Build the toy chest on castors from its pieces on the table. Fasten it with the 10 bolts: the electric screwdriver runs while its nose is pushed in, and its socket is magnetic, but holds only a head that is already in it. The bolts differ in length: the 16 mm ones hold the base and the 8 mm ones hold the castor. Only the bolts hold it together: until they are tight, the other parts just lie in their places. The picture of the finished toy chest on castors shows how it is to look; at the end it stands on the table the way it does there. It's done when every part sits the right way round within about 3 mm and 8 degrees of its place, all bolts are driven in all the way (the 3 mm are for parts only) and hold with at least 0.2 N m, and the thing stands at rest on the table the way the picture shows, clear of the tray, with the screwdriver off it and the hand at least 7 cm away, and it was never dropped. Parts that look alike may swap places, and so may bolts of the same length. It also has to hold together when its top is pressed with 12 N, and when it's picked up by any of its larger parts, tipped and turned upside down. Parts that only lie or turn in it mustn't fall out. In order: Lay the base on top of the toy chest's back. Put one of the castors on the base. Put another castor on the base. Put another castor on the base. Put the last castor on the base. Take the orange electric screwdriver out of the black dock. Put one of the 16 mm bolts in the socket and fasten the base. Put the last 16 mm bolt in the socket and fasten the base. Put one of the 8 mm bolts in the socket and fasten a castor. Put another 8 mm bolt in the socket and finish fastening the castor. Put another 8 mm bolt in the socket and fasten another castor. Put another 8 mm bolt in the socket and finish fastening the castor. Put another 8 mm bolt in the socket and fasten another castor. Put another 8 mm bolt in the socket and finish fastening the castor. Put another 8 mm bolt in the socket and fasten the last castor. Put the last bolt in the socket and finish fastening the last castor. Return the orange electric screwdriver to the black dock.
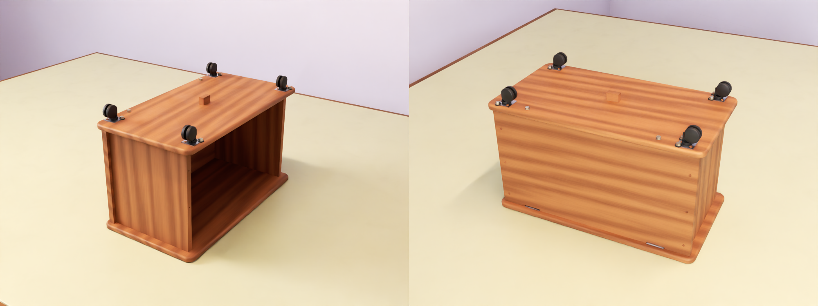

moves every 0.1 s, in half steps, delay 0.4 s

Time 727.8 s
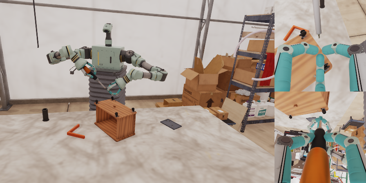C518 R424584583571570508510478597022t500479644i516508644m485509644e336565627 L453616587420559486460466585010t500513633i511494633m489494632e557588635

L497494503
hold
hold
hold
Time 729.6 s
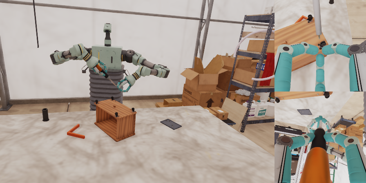C518 R447581584567570523489478597022t500479644i516508644m485509644e350562611 L474612594425559470443466575010t500513633i511494633m489494632e565586659

B498490586
B498490589
B498489591
B498489592
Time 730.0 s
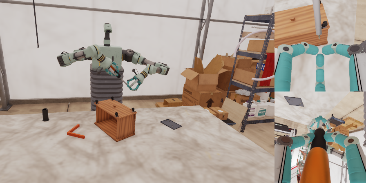C518 R469581591561570537469478593021t500479644i516508644m485509644e368562597 L493612606433559455429466561010t500513633i511494633m489494632e569586688

B498489591
B498489590
B498489588
B498490586
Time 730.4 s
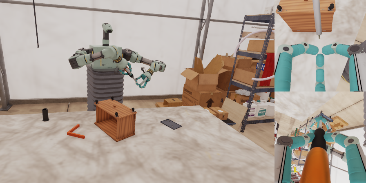C518 R493581604550570551447478582021t500479644i516508644m485509644e394562585 L513612625446559440416466541010t500513633i511494633m489494632e566586723

Rm532481473 B498491583
B498491579
B498491574
B498492569
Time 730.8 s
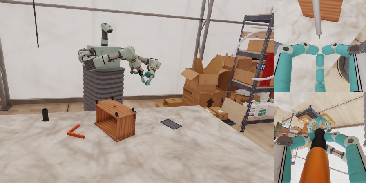C518 R512581623536570562429478567021t500479644i516508644m485509644e421562580 L526612648463559428408466519010t500513633i511494633m489494632e553586756

B498493563
B498493556
Rm531480473 B499494549
B499495542
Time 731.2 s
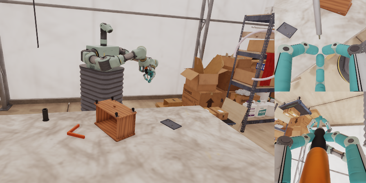C518 R526581643522570568416478550021t500479644i516508644m486510644e446562581 L534612670479559422406466499010t500513633i511494633m489494632e536586782

B499496535
B499497527
B500498518
B500499509
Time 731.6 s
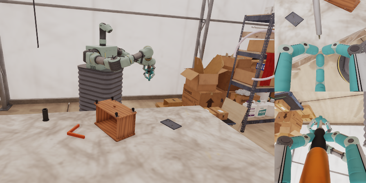C518 R532580658511570570409478536021t500479644i516508644m486510644e464562586 L535612687491559420407466485010t500513633i511494633m489494632e520586799

hold
hold
hold
hold
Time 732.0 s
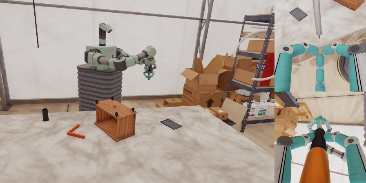C518 R534581666506570571407478530021t500479644i516508644m486510644e472562589 L536612694497559419409466479010t500513633i511494633m489494632e511586806

hold
hold
hold
hold
hold
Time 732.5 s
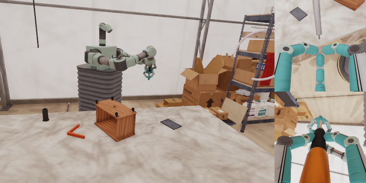C518 R534581666506570571407478530021t500479644i516508644m486510644e473562589 L536612694497559419409466478010t500513633i511494633m489494632e511586806

hold
hold
hold
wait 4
Ri467483473
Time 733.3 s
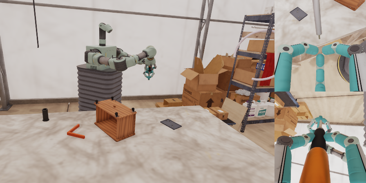C518 R534581666506570571407478530021t500479644i516508644m486510644e473562589 L536612694497559419409466478010t500513633i511494633m489494632e511586806

hold
R495492493
R492488486
R487484469497504503500
R480482448494506507500
R469486422489512511500
R457490397486516514500
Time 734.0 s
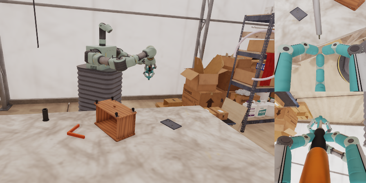C518 R534580665506570571407478530021t500479644i516508644m485510644e473562589 L536612694497559419409466478010t500513633i511494633m489494632e511586806

R449494383484520518500
R447498373482522520500
R446500371481524521500
R447500368481524521500
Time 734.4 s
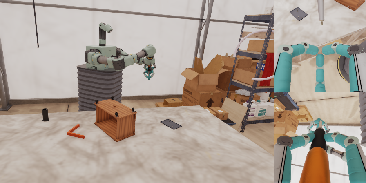C518 R532579658506573569409476534021t500479644i516508644m485510644e470560586 L536612694497559419409466478010t500513633i511494633m489494632e511586806

R444500367481524521500
R442500366480526519500
R441500364480526519500
R441500364479528517500
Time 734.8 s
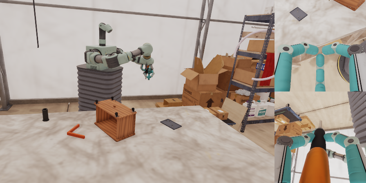C518 R524579639506579561416471546021t500479644i516508644m485509644e460555577 L536612694497559419409466478010t500513633i511494633m489494632e511586806

R441500364479528517500i468482474
R441500369479528517500
R439502369478528516500
R440502371480528515500
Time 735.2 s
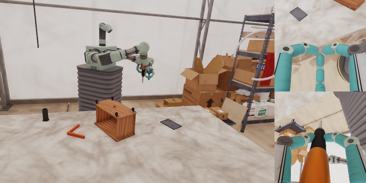C518 R517580618506585552426469560021t500479644i515508644m485509644e449551570 L536612694497559419409466478010t500513633i511494633m489494632e511586806

R439504369479528513500
R441502369479528513500
R441502369479530513500
R442502366479530511500
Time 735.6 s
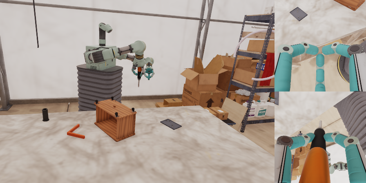C518 R508581598505591541439470573021t500479644i516508644m485509644e439547566 L536612694497559419409466478010t500513633i511494633m489494632e511586806

R442502366479530511500
R444502365478530509500
R444502365478530509500
R443502368478532509500
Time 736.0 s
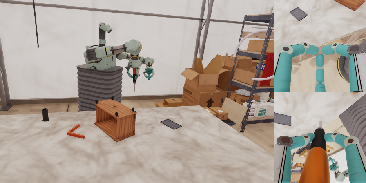C518 R500582577504595531453474584021t500479644i515508644m485509644e430544563 L536612694497559419409466478010t500513633i511494633m489494632e511586806

R442502371477532507500m531480473
R442502371477532507500
R442504372478532505500
R444502372478530505500
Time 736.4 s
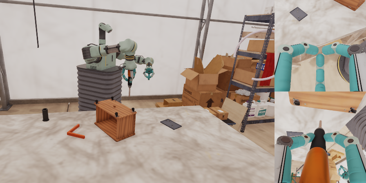C518 R492583556504598520468482593021t500479644i515508644m485510644e423542561 L536612694497559419409466478010t500513633i511494633m489494632e511586806

R448508381479528502500
R452514395480526504500
R462522418484520502500
R471528441487516501500
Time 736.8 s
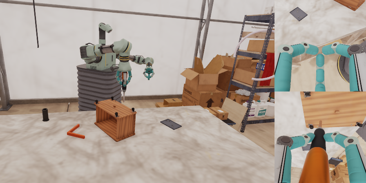C518 R484585536503600509484491598021t500479644i515508644m485510644e420541561 L536612694497559419409466478010t500513633i511494633m489494632e511586806

R483528464m531479473
R490524482
R496516495
hold
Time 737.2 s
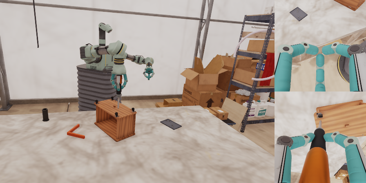C518 R477588519502600500497500600021t500479644i515508644m485510644e420542561 L536612694497559419409466478010t500513633i511494633m489494632e511586806

hold
hold
hold
hold
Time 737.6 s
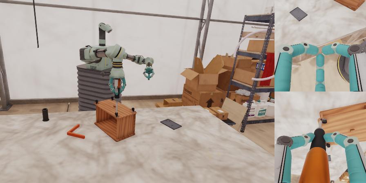C518 R476592515502600497501503600021t500479644i515508644m485510644e419544560 L536612694497559419409466478010t500513633i511494633m489494632e511586806

R497494503
hold
hold
hold
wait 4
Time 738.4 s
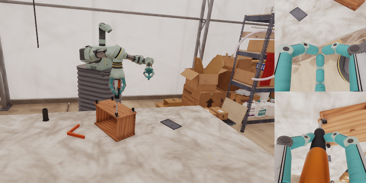C518 R476592515502600497500503600021t500479644i515508644m485510644e419545560 L536612694497559419409466478010t500513633i511494633m489494632e511586806

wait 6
R498498505m532481473
R499504507
R499512507
R499518507
R499518507
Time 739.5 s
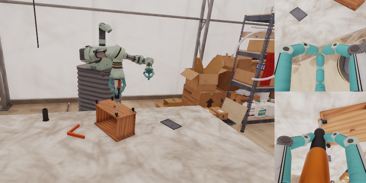C518 R476592515502600497501503600021t500479644i515508644m485510644e419545560 L536612694497559419409466478010t500513633i511494633m489494632e511586806

R499516507
R498512505
R498508505
hold
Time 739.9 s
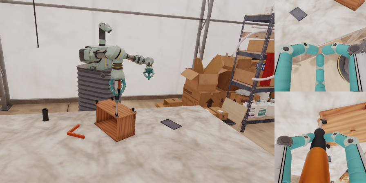C518 R476594516502600497500503600021t500479644i515508644m486510644e419546560 L536612694497559419409466478010t500513633i511494633m489494632e511586806

R497500503
R497500503
R497500503
R497500503
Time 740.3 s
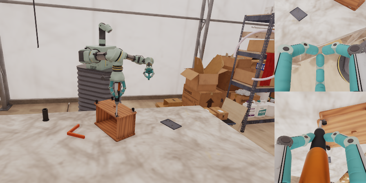C518 R476597516502600497500503600021t500479644i515508644m486510644e418547559 L536612694497559419409466478010t500513633i511494633m489494632e511586806

hold
R498498505
hold
hold
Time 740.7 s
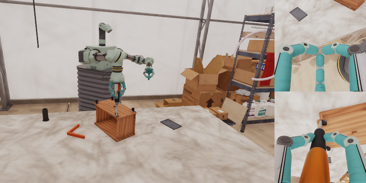C518 R476598516502600497501503600021t500479644i515508644m486510644e417548559 L536612694497559419409466478010t500513633i511494633m489494632e511586806

hold
R499494503
hold
hold
